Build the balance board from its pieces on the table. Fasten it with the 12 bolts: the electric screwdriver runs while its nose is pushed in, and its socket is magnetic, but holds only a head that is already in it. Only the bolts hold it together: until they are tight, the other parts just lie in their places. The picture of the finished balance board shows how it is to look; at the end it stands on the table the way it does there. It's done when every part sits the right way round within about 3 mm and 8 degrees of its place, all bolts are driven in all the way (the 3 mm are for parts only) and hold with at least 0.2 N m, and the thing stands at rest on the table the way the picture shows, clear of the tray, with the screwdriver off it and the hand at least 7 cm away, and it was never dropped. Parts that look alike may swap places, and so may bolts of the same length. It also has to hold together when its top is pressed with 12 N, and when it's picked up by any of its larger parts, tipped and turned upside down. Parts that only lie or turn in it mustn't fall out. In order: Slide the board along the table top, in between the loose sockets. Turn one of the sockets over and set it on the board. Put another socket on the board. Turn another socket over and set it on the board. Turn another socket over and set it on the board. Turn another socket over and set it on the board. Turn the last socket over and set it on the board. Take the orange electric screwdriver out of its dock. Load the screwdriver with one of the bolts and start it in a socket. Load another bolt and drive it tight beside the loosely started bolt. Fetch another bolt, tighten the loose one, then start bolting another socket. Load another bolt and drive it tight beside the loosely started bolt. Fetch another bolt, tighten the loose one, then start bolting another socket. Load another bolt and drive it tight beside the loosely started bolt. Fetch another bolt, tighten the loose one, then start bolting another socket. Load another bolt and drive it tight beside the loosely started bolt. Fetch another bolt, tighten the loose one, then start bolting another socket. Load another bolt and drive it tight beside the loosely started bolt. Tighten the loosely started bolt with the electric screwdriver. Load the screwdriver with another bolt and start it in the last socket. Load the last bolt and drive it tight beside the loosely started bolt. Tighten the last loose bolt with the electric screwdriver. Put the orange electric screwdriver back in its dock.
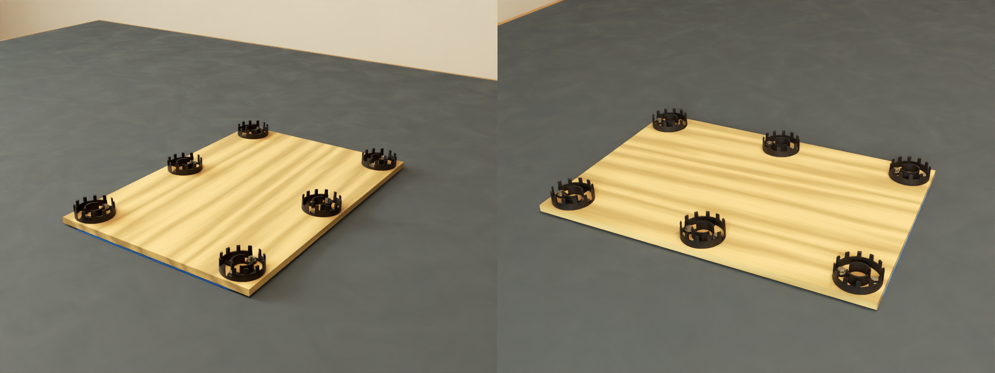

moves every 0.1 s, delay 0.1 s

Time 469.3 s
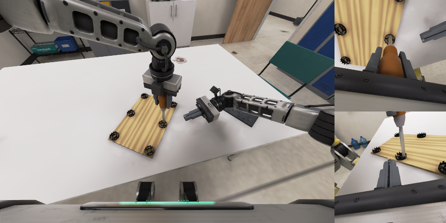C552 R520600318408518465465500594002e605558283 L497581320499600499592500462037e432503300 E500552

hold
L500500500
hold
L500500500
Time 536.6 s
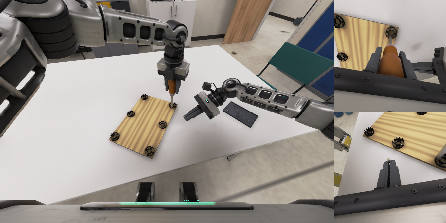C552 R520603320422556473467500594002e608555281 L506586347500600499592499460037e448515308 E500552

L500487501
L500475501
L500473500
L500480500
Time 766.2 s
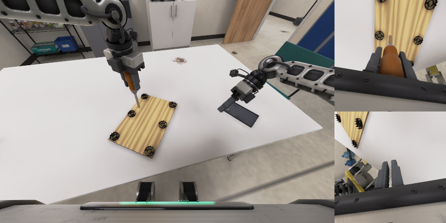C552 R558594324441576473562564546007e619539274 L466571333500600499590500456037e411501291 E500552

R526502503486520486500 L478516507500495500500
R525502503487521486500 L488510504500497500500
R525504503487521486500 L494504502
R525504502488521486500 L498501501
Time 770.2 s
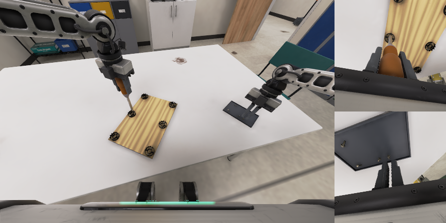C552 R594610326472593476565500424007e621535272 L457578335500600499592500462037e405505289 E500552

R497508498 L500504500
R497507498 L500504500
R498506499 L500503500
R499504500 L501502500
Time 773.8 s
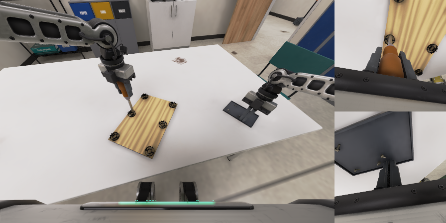C552 R592614326472593476564499423000e620537273 L457582336500600499592500462037e405507290 E500552

hold
hold
L500499501
L499500501
hold
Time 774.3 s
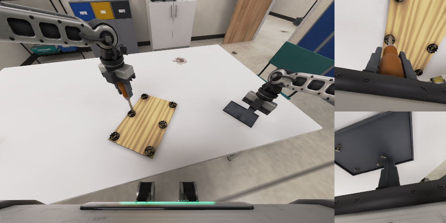C552 R592614326472593476564499423000e620537273 L457583336500600499592500462037e405507290 E500552

L500500498
hold
L501500500
hold
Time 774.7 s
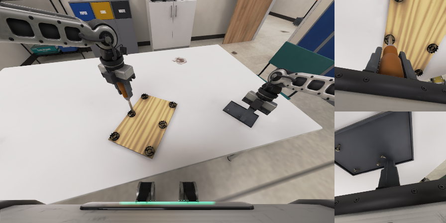C552 R592614326472593476564499423000e620537273 L457583335500600500592500462037e405507290 E500552

L500500500
L500500500
hold
hold
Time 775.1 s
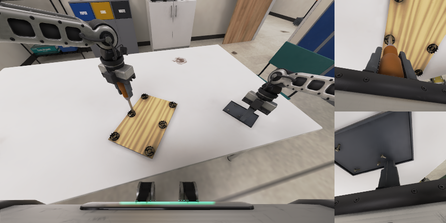C552 R592614326472593476564499423000e620537273 L457583336500600499592500462037e405507290 E500552

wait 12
R500500500500500500514
R500500500500500500510
hold
hold
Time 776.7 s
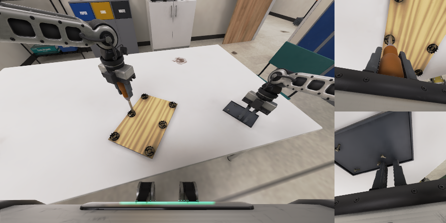C552 R592614326472593476564499423010e620537273 L457583336500600499592500462037e405507290 E500552

hold
R500500500501496500500 L500501500
R501499500503490500500 L500503500
R502497501506480499500e500494501 L500504500
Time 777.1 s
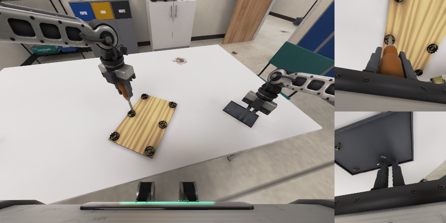C552 R592614326474593476570501428010e620537273 L457583336500600499592500462037e405507290 E500552

R503495501509471497500 L500505500
R502493504509462496500 L500505500
R501491508509455496500 L500505500
R500489514507452496500 L500505500
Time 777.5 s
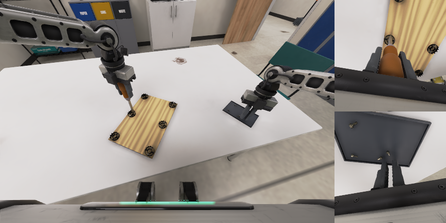C552 R593611328491597479597504477010e620534275 L457584336500600499592500462037e406508291 E500552

R500488518504451495500 L500505500
R499487523501450494500e485492522
R498487526499450493500 Le501500501
R498489528496451493500e478494524 L500504500
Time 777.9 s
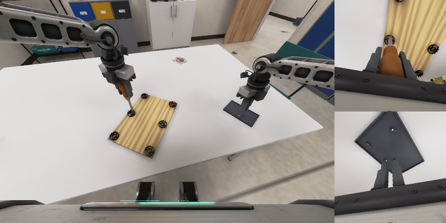C552 R593605336511598483591496542010e615531281 L457583336499600499592500462037e406507291 E500552

R498493528493453493503
R500502523492460493500 L500506500
R501507518493468494497
R503510511495479496500
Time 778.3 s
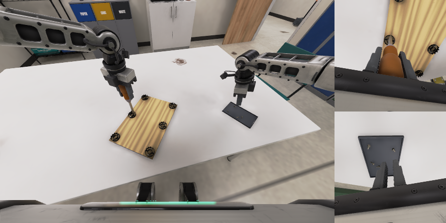C552 R593607348533594488542497591008e603534292 L457587338499600499592500460037e405509295 E500552

R504512506497488498500
R504511502498494499500 L500505500
R503509500
hold
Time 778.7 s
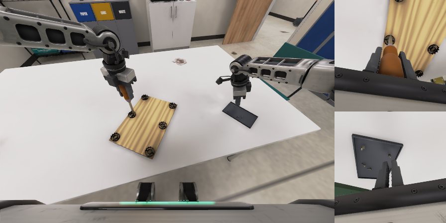C552 R594611349536593489531500595007e601535293 L457587338499600499592500460037e405509295 E500552

hold
hold
L500505500
hold
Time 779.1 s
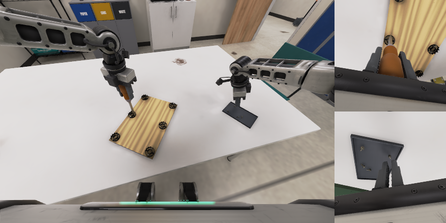C552 R594612349536593489531499595007e601536293 L457587338499600499592500460037e405509295 E500552

hold
hold
hold
R500501500
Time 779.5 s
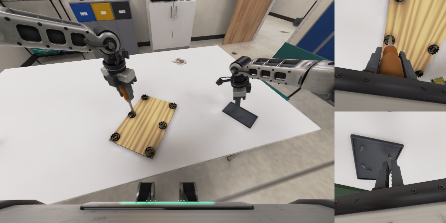C552 R594612349536593489531499595007e601536293 L457587338499600499592500460037e405509295 E500552

hold
hold
hold
hold
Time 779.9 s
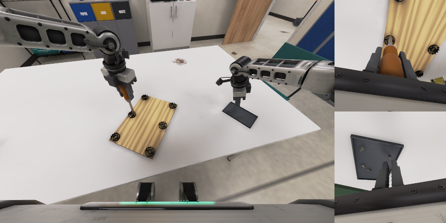C552 R594612349536593489531499595007e601536293 L457587338499600499592500460037e405509295 E500552

hold
hold
L500503500
L500492500
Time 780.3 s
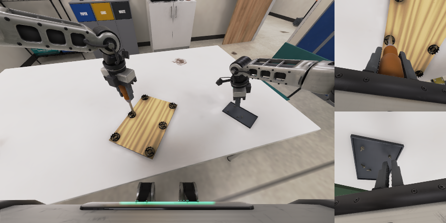C552 R594612349536593489531499595007e601536293 L457587338499600499592500460037e405509295 E500552

L500477500
L500472500
L500477500
L499488501
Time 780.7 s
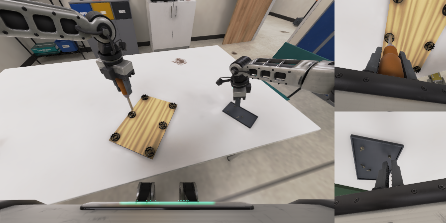C552 R595612349536593489531499595007e601536293 L457577338500600499592500460037e404505292 E500552

hold
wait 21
L500499499
R501502500500501500500 L500498497
R503505499500502500500 L498499494
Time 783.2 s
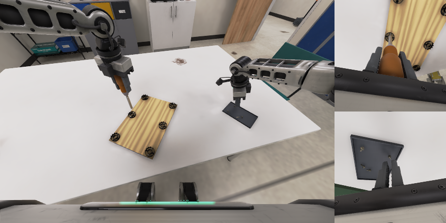C552 R594612349536593489531499595007e601536293 L457577338500600499592500460037e404505292 E500552

R503507499500502501500 L497505491
R503508499500502501500 L496510490
R503507499 L496512490
R502506499 L496511491
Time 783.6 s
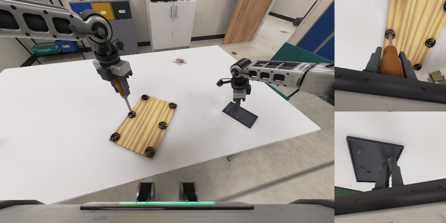C552 R596615349535593488534500594007e601537293 L456579335500600499592500460037e402506291 E500552

R501504499 L497507494
R501502499 L498504498
hold
L500501500
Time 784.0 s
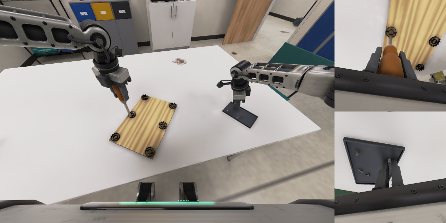C552 R596617348535593488534500594007e601538293 L454583332500600499592500460037e400507290 E500552

L501501500
hold
L500500500
L500500500
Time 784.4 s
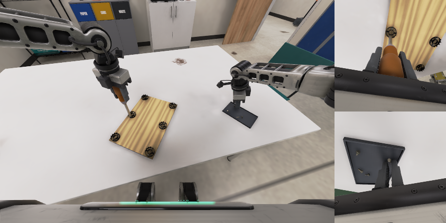C552 R596617348535593488534500594007e601538293 L454584332500600499592500460037e400508290 E500552

L500501499
L501501499
hold
L500500500
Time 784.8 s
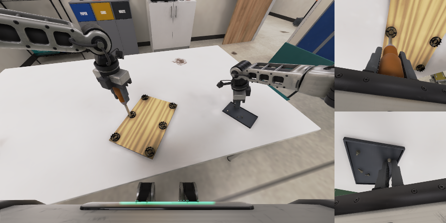C552 R596617348535593488534500594007e601538293 L454584332500600499592500460037e400508290 E500552

hold
L500500500
L500500500
L500500500
L500500500
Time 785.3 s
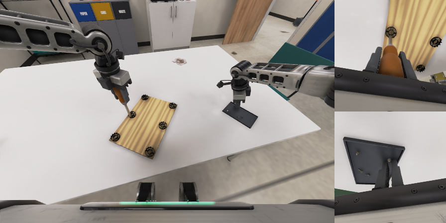C552 R596617348535593488534500594007e601538293 L454585332500600499592500460037e400508290 E500552

L501500500
L500500499
L500500500
L500500500
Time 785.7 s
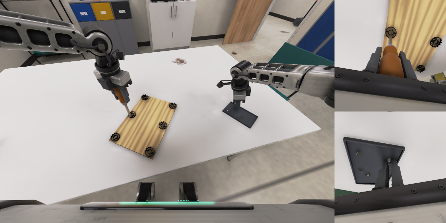C552 R596617348535593488534500594007e601538293 L454585332500600499592500460037e400508290 E500552

hold
hold
hold
hold
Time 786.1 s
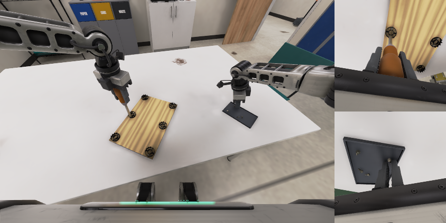C552 R596617348535593488534500594007e601538293 L454585332500600499592500460037e400508290 E500552

hold
hold
R500501500500500500503
R500501500500500500503 L500500500
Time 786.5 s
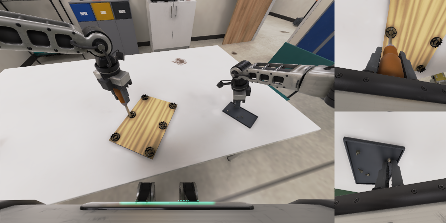C552 R596617348535593487534500594007e601538293 L454585332500600499592500460037e400508290 E500552

R501501500500500500497 L500501500
L501502501
hold
L500503500
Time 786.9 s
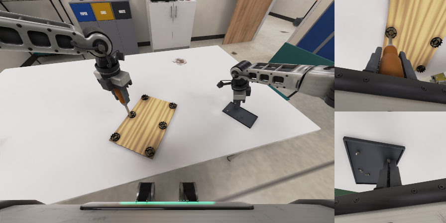C552 R597617348535593487535500594003e601538293 L455586332500600499592500460037e400509291 E500552

L500505500
L500505500
L500505500
R500501501500500499495
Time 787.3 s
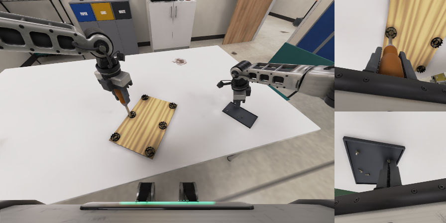C552 R597617348535593487534500594003e601538293 L454586332500600499592500460037e400509291 E500552

hold
R500501500500500500500
R500501500 L500504500
hold
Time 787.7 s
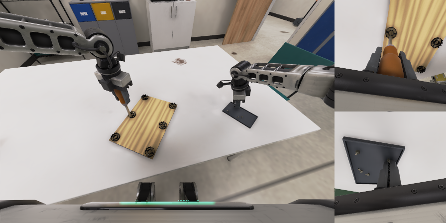C552 R597617348535593487535500594002e601538293 L454586332500600499592500460037e400509291 E500552

hold
L500504500
hold
hold
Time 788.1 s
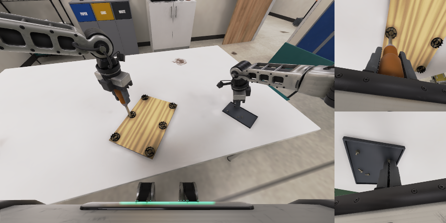C552 R597617348535593487535500594002e601538293 L454587332500600499592500460037e400509291 E500552

hold
hold
L500504500
hold
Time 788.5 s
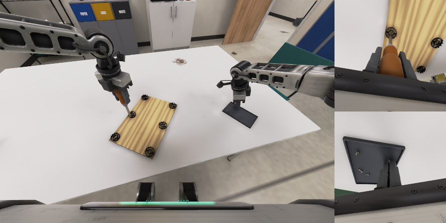C552 R597617348535593487535500594002e601538293 L454587332500600499592500460037e400509291 E500552

L500504500
hold
L500504500
hold
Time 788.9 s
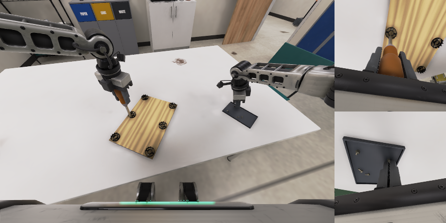C552 R597617348535593487535500594002e601538293 L454587332500600499592500460037e400509291 E500552

L500504500
hold
L500504500
L500505500500500500500
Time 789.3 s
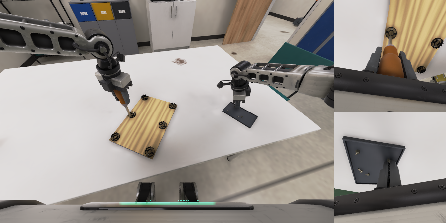C552 R597617348535593487535500594002e601538293 L454587332500600499592500461037e400509291 E500552

hold
L500504500
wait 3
L500501500
L499489500
L499476500
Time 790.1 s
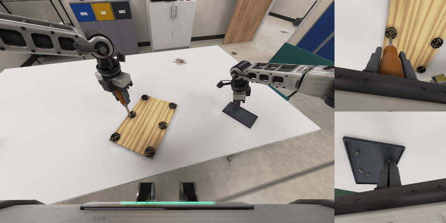C552 R596617348535593487535500594002e601538293 L454586332500600499592500461037e400509291 E500552

L500472500
L501479500
L500490501
hold
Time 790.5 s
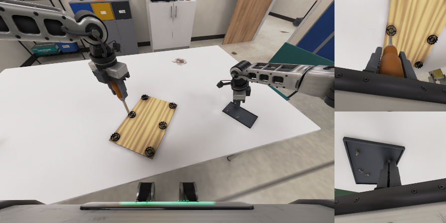C552 R596617348535593487535500594002e601538293 L454577332500600499592500460037e399506289 E500552

L501499500
hold
hold
hold
hold
hold
hold
hold
hold
hold
L500499500
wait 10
R500499500
R500496501
